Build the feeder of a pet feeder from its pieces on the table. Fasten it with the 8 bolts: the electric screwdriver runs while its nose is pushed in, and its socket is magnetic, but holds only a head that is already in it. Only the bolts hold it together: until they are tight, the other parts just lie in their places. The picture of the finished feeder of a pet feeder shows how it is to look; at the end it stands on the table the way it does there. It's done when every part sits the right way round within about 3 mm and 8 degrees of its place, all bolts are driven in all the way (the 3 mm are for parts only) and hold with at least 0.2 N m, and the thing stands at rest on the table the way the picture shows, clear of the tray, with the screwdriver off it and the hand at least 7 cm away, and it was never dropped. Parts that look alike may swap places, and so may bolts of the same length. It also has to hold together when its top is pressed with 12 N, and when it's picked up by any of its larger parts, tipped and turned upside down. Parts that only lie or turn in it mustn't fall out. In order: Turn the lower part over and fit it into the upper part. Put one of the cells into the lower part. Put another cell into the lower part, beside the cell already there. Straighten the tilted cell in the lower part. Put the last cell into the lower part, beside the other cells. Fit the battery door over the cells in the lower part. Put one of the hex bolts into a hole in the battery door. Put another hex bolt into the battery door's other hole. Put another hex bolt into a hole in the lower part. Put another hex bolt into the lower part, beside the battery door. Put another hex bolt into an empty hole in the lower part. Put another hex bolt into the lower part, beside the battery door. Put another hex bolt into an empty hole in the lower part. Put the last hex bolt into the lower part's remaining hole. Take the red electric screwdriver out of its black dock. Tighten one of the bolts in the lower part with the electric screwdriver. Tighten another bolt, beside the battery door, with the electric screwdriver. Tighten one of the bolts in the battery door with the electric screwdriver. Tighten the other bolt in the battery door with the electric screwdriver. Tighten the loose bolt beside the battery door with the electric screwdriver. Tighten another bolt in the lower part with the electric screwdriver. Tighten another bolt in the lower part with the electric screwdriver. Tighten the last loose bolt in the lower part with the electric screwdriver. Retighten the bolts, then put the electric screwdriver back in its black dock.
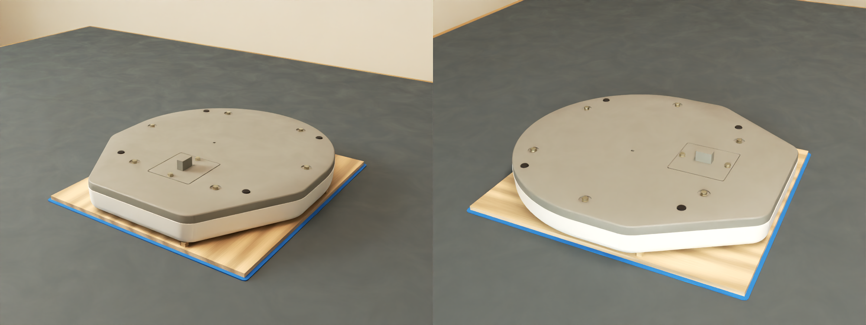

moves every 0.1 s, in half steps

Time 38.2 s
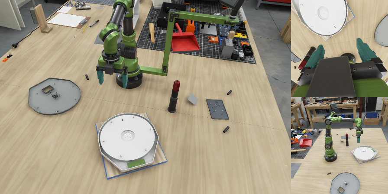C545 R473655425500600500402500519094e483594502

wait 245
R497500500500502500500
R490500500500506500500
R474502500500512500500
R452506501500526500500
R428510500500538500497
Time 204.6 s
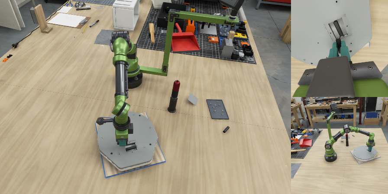C545 R486707383500600500512500401011e481620455

R564510481498462501500
R540506488499478498500
R518502493499490498500
R506502498500496500500
hold
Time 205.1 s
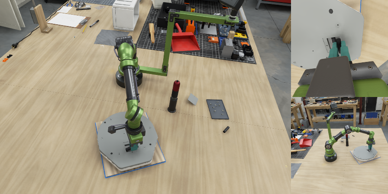C545 R496708380500600500532500405011e484624453

hold
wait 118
R498502501
R496506501500502500500
R493510501500504500500
R490516503500506500500
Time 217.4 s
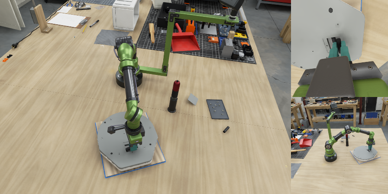C545 R495709380500600500530500405011e484624452

R490518503
R496516501500502500500
R500514500
R500508500
R500504500500500500514
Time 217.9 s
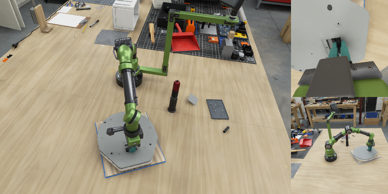C545 R494713381500600500528500404011e483625452

R500502500500500500507
hold
hold
hold
hold
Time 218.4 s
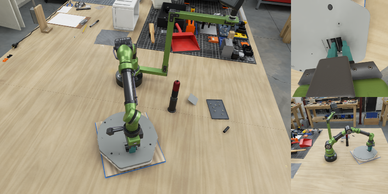C545 R494713381499600500528500404018e483625452

hold
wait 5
R502496499
R500490500500500500489
R500486500
R497488503500500500482
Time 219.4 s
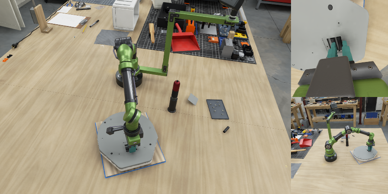C545 R494712381499600500528500404018e483624452

R498496504
hold
R501504502
R500508500
R498510501
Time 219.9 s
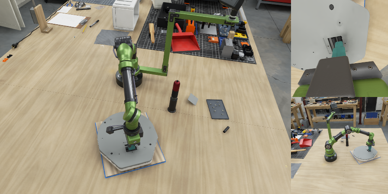C545 R494712382499600500528500404000e483624452

R500510500
R500508500
R500506500
R500504500
hold
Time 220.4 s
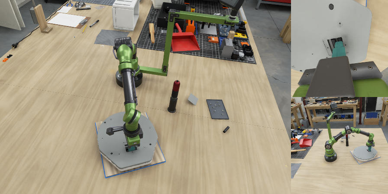C545 R494714382499600500528500404000e483625452

hold
hold
hold
hold
hold
hold
